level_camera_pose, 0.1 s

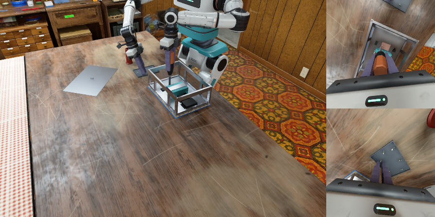R -122 737 1226, 32 94 -11, 33 0 94, 8. L 37 595 1038, 0 100 0, 51 0 86, 34. Base. Camera 1522, 0 65 76, 100 0 0
R470684556532594489533500594008 L509649509500600500551500586034 B500500500

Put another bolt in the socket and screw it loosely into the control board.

R470685556532594489533500594009 L510648510500600499551501586024
